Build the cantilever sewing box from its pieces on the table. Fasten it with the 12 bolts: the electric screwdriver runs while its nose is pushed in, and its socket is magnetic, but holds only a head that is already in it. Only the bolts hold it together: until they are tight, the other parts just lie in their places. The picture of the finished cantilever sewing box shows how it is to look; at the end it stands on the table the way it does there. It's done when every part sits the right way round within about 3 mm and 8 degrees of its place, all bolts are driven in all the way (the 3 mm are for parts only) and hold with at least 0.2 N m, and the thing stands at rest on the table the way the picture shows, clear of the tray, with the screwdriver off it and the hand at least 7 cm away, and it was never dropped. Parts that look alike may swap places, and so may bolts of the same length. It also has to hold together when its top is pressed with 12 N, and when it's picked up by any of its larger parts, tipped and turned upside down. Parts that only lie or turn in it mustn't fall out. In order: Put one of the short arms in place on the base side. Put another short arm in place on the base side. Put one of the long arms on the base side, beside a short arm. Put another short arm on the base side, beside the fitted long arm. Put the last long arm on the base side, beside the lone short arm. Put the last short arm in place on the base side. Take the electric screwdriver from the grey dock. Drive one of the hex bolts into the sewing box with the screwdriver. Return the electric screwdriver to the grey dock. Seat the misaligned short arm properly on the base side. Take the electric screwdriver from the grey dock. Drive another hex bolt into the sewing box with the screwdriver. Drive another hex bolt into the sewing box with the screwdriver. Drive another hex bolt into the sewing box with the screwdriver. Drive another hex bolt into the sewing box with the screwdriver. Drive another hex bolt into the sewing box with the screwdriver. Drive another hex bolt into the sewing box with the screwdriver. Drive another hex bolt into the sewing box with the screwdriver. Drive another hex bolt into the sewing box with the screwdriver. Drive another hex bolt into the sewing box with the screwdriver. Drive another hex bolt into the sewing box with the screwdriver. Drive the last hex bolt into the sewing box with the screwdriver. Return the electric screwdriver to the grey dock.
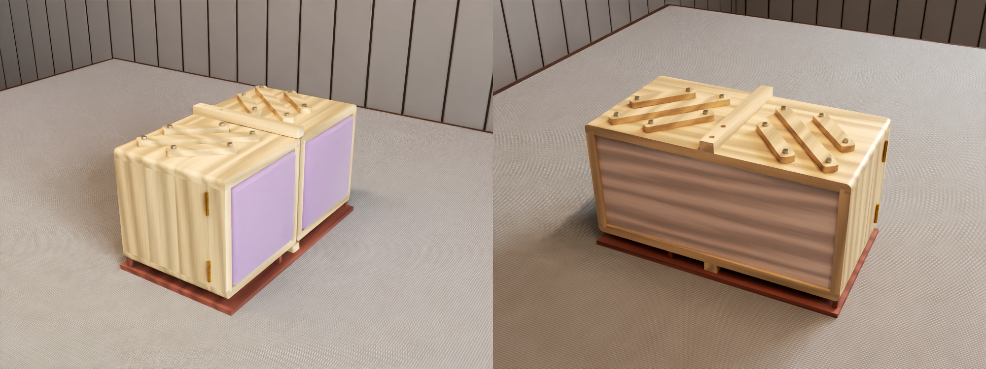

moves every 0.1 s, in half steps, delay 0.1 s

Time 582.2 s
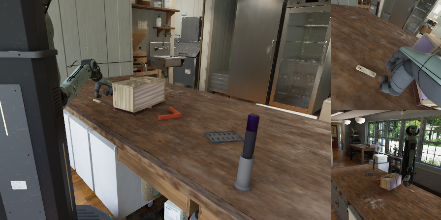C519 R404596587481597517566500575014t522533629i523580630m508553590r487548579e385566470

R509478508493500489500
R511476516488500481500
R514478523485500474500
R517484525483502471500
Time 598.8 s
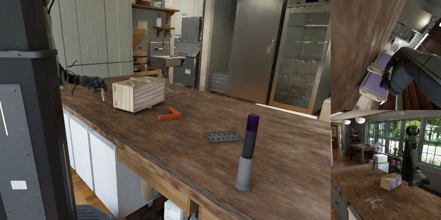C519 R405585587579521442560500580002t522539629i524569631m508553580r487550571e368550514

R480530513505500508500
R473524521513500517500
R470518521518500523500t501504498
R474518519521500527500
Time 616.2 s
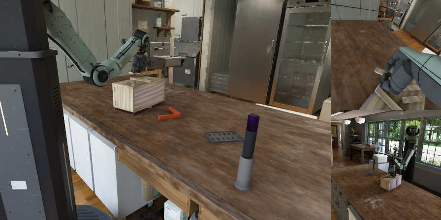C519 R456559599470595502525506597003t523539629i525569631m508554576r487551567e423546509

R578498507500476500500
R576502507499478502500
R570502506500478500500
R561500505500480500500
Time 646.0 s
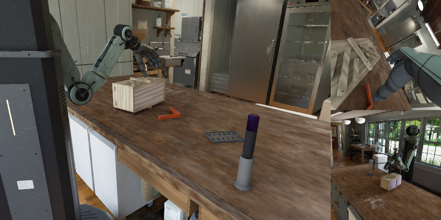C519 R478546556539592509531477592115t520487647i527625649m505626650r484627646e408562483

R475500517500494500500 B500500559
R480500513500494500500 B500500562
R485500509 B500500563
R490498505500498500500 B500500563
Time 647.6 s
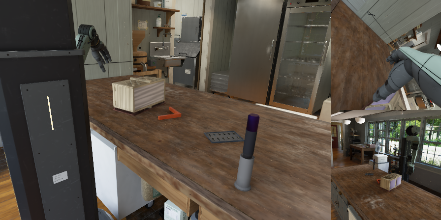C519 R410546587529592527482477596115t520487647i527625649m505626650r484627646e383562489

R520498494 B470500500
R513496491 B459500500
B452500500
B447500500
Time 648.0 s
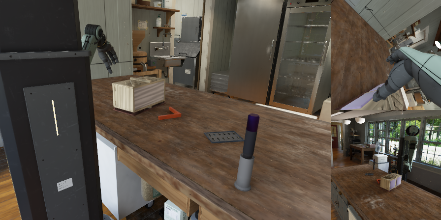C519 R424546575530592527484477596115t520487647i527625649m505626650r484627646e393562479

B445500500
R500500500 B447500499
B451500499
B457500500
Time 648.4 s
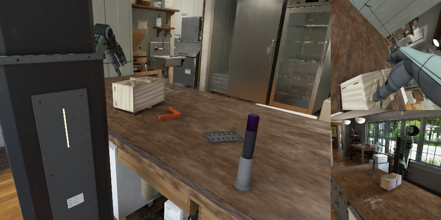C519 R440546557530592527484477596115t520487647i527625649m505626650r484627646e408562461

B466500500
B476500500
B488500500
R498502503498502499500 B497500497
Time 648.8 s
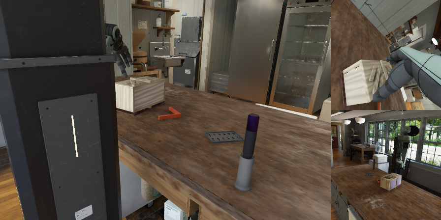C519 R448545547530592527484477596115t520487647i527625649m505626650r484627646e418562450

R505502503 B501500490
R518500497500504500500 B501500480
R534498491500506500500 B500500471
R541500488500508500500 B500500463
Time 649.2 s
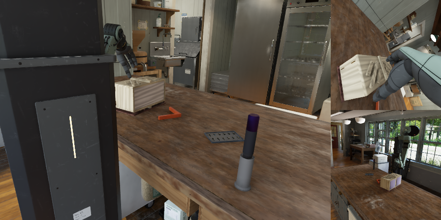C519 R457546545532592524491477597115t520487647i527625649m505626650r484627646e421562449

R538500488500508500500 B500500456
R531500489500508500500 B500500450
R528500489500506500500 B500500445
R526500488500506500500 B500500440
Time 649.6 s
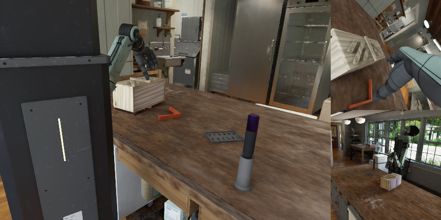C519 R484546535536592518510478597115t520487647i527625649m505626650r484627646e429561448

R521500489 B500500437
R513500491501504498500 B500500436
R507498493 B500500436
R502498497 B500500437
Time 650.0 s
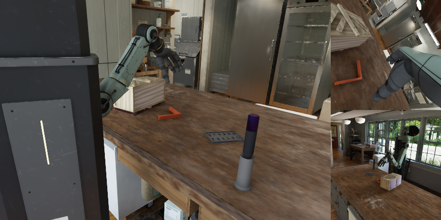C519 R512546517539592509532477592115t520487647i527625649m505626650r484627646e439561444

R500500500 B500500440
R494500506500498500500 B500500444
R489500510 B500500448
R487500513500496500500 B500500454
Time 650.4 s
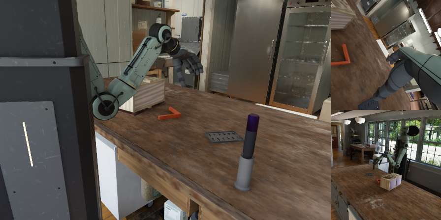C519 R531546498540592502547477585115t520487647i527625649m505626650r484627646e446561440

R485500517500494500500 B500500462
R481500523500494500500 B500500470
R478500528500494500500 B500500478
R478500528500494500500 B500500487
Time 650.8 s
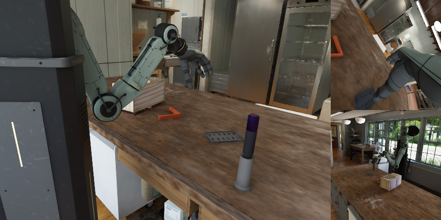C519 R538546490540592500553477582115t520487647i527625649m505626650r484627646e449561437

R476500530500492500500
R478500528500492500500
R482498522
R490498513500498500500
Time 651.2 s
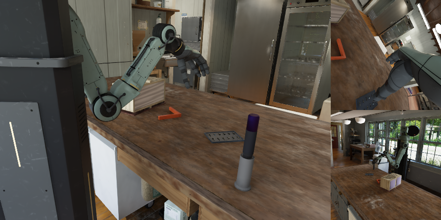C519 R534546495540591501550477584115t520487647i527625649m505626650r484627646e449562438

R497500505
hold
hold
hold
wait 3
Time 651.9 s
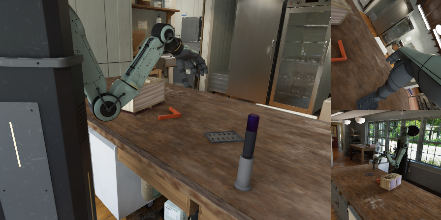C519 R533546496540592501549477584115t520487647i527625649m505626650r484627646e448562439

hold
R500506500
R500518500e500520500
R500528500e503532502
R500526500e503530502
R500514500
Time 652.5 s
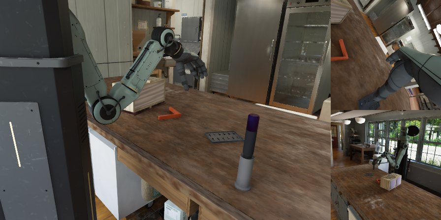C519 R533550496540592501549477584115t520487647i527625649m505626650r484627646e448566439

hold
hold
hold
hold
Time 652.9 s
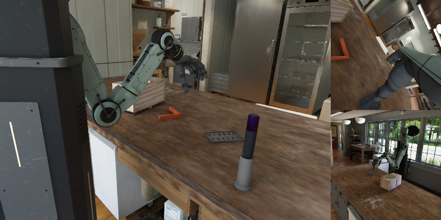C519 R533551496540591501549477584115t520487647i527625649m505626650r484627646e448567439

hold
hold
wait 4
R501500498
R501502487497502498500
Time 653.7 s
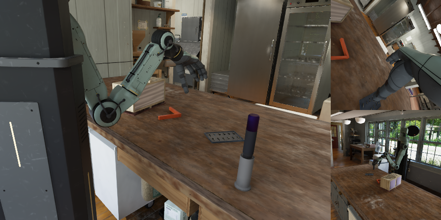C519 R533551496540592501549477584115t520487647i527625649m505626650r484627646e448567438

R505506470493506493500
R509512447487510487500
R513516426480512483500
R515518415477512481500
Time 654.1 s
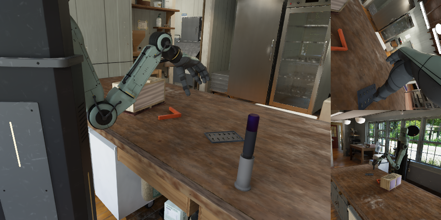C519 R535553486546588492552480583115t520487647i527625649m505626650r484627646e445568436

R516516413476514478500
R517518412473514479500
R517520409473514479500
R518520407475512480500
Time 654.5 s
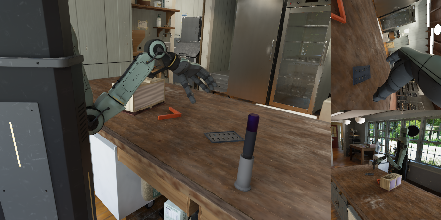C519 R540557466558577472558487581115t520487647i527625649m505626650r484627646e435571430

R519520408474512481500
R518520410472512480500
R517520412472512480500
R517520409472510480500
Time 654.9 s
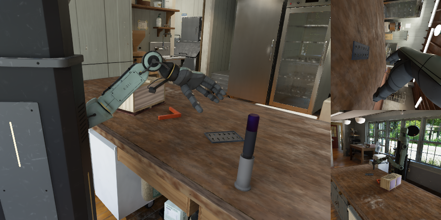C519 R544560445564560453563493577115t520487647i527625649m505626650r484627646e424573425

R516520406472510480500
R516522406471510482500
R517524409471510482500
R517524409471508482500
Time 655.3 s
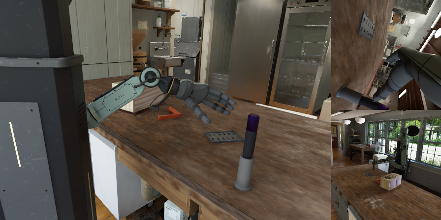C519 R548564424567540437568500573115t520487647i527625649m505626650r484627646e415573422

R519520408470508484500
R519520408472508485500
R519520417475506487500
R514516440480504490500
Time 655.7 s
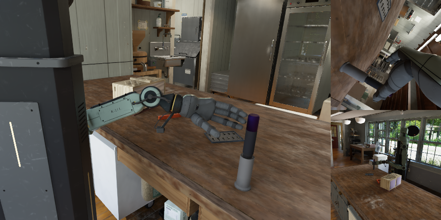C519 R552567403567518428572507569115t520487647i527625649m505626650r484627646e410573422

R508510465488504493500
R502504485495502497500
hold
hold
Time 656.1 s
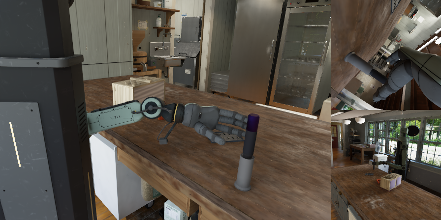C519 R553569396566509426574509567115t520487647i527625649m505626650r484627646e410573423

hold
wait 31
R503500495
R511498486
R524496470
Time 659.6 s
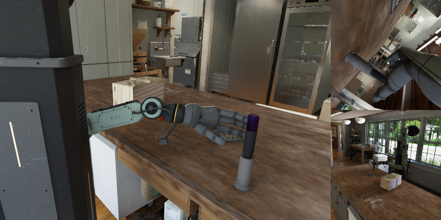C519 R554569395566509426574509567115t520487647i527625649m505626650r484627646e410573423

R539496453
R546496441
R547496435
R543498442
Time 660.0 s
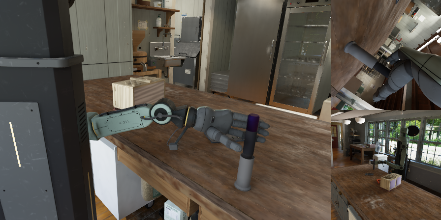C519 R562568385566509426574509567115t520487647i527625649m505626650r484627646e419573422

R536500457
R527500472
R516498482
R508498491
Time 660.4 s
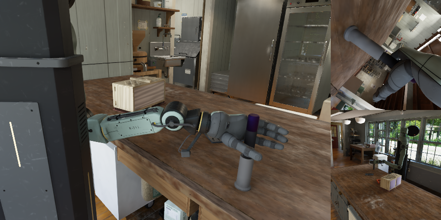C519 R570568376566509426574509567115t520487647i527625649m505626650r484627646e429572420

hold
R501500498
R500500500
hold
hold
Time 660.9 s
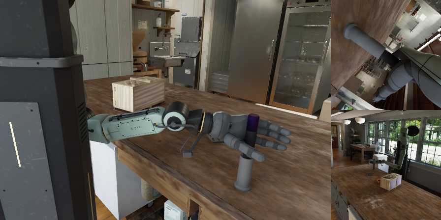C519 R570568375566510426574509567115t520487647i527625649m505626650r484627646e430572419

R500500500
R503500499
R504500498
R502500497
R503500495
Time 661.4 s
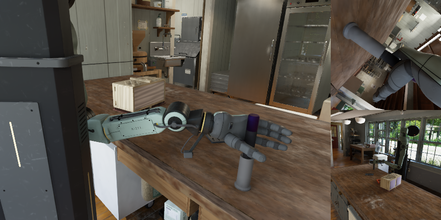C519 R571568374566510425574509567115t520487647i527625649m505626650r484627646e431572419

R506500494
R507500493
R507500493
R506498494
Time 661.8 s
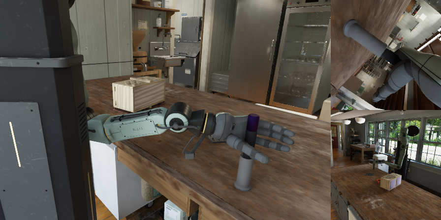C519 R572568373566510425574509567115t520487647i527625649m505626650r484627646e432572418

R506498494
R506500494
R503500495
R502500497
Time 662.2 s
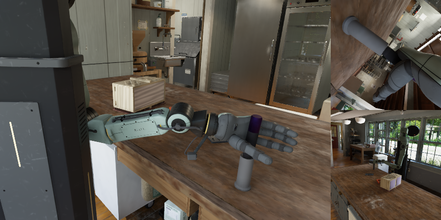C519 R573568372566510426574509567115t520487647i527625649m505626650r484627646e434572418

hold
hold
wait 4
Rt503508503i500480504m500493500r500498500
Rt511529504i500441491m501464494r500477501
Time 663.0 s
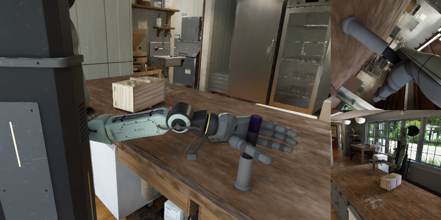C519 R573568372566510426574509567115t520487648i527624649m505626650r484627646e434572418

Rt517567493i500424458m502428462r501432480
Rt518574478i500451427m502434436r502422444
Rt512554476i500486440m501465438r503449429
Rt504528481m500493466r502487447
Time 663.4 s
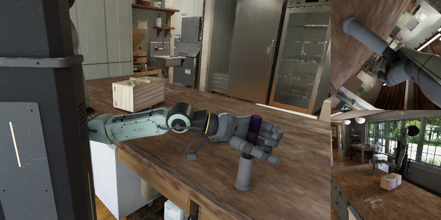C519 R573568372566510426574509567000t540557639i527546594m507550600r486548608e434572418

Rt501509491i500503493m500499492
Rt500507493i500502495m500499495r500503494
Rt501507495i500503494m500500496r500503494
Rt501506496i500503494m500500495r500503493
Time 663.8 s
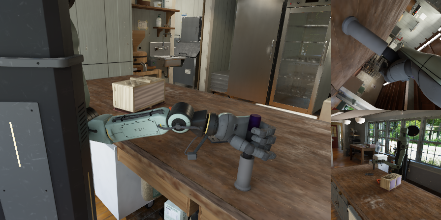C519 R573568372566510426574509567000t542572626i527549581m507547581r487544576e434572418

R500498496t501503498i500503493m500501495
R500494496t500504497m500501494r500503493
R502482497i501504493r499504492
R502468497i501505493m500502494
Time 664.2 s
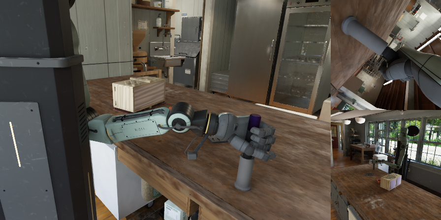C519 R574567372566510425574509566000t544575624i527548580m507546579r487543574e434572418

R501452498i501505492r499505493
R500438500m501503495r500506493
R500428500i501506492
R500424500m501504495r500507493
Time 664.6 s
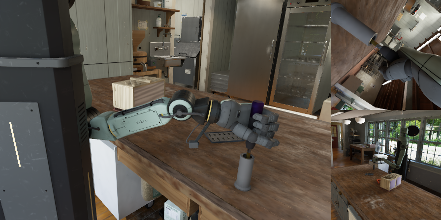C519 R574556371566509425574509567000t544575624i527548579m507546579r487543573e436571417

R500426500i501507492m500504495
R498430499
R498444499i501508492m500505495r499508493
R501462498i501508491
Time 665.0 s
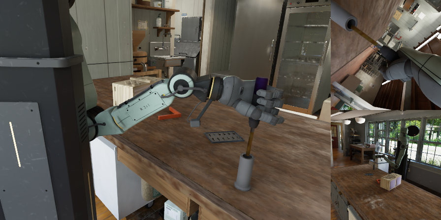C519 R574541371566509425574509567000t544575624i527548579m507547579r487543573e442570415

R501480498m500505494
R500490500i501508491m500505494
hold
Rm500506493
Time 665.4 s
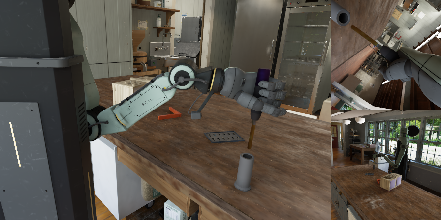C519 R574537371566509425574509567000t544575624i527548579m507547579r487543573e445569414

Rr500508492
hold
hold
Rm500507493
hold
Rm500507492
hold
hold
hold
Ri502508490m501508492
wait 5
Ri501508490m500507492
hold
Rr499508492
hold
Rm500507491
hold
hold
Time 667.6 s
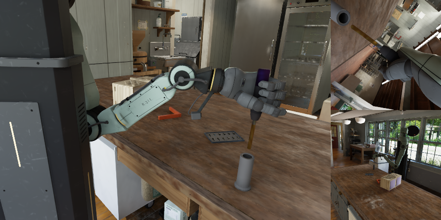C519 R574537371566509425574509567000t544575624i527548579m507548578r487544573e445569414

Ri501508490
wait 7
Rm499508492
R505498503504500505500
R512496507511500509500
R524494515518500513500i501508490m500508492
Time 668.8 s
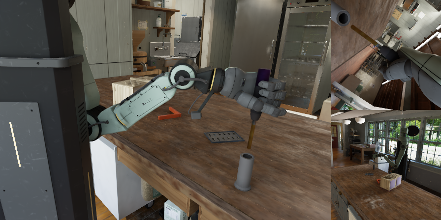C519 R574537371566510425574509567000t544575624i527548579m506548578r487544573e446569414

R533494523524500518500
R537502528527502521500
R536512529527502521500
R534520533528504522500
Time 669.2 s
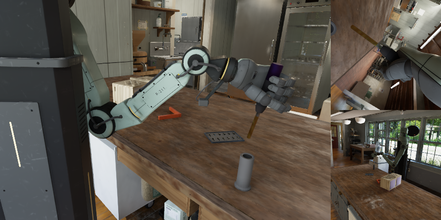C519 R581538376563530428574507567000t544575624i527548579m507548578r487544573e457565412

R532528532527506524500
R531532533526506523500m501508492
R528534534526508523500
R526536538523510524500
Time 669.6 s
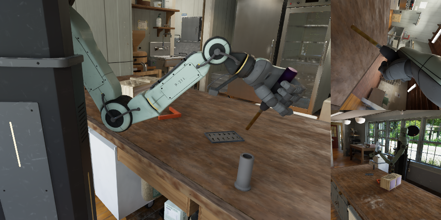C519 R588545383553553434575507565000t544575624i527548579m507548578r487544573e469559412

R523538538523510524500
R520540540523512524500
R517538544520514524500
R515538545518514523500
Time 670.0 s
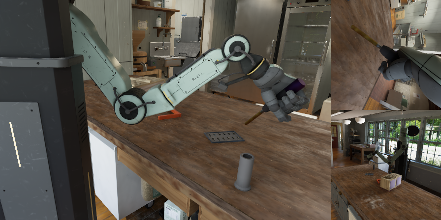C519 R593555392536572440580510560000t544575624i527548579m507548578r487544573e479553414

R510538544518516523500
R506540546516518524500
R502538550514520523500r500508492
R498536553511520524500
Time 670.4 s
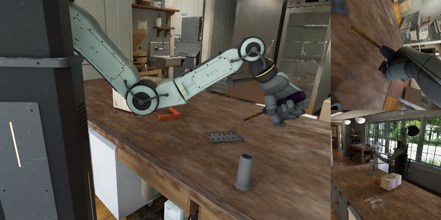C519 R595565402514583446584519551000t544575624i527548579m507548578r487544573e487546418

R496534552510520522500
R493532552510522522500
R491530556508524521500
R489524559503524521500m500508492
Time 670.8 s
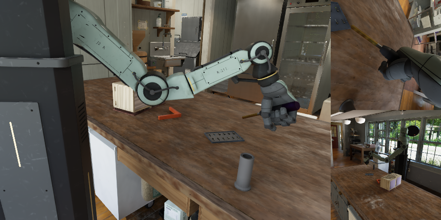C519 R593574414490587452587531538000t544575624i527548579m507548578r487543573e493540424

R488520561502524520500
R487516563500526519500
R484514563498526518500
R484508563497526517500
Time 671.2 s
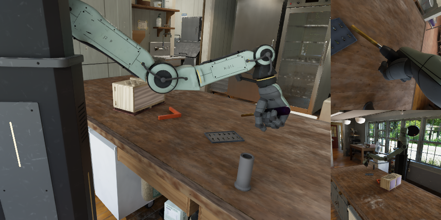C519 R589579428467584457587545520000t544575624i527548579m507548578r487543572e500531432

R486506564495526516500
R488502556495520511500r499508493
R490500543496514507500m499507492
R494500525498510503500
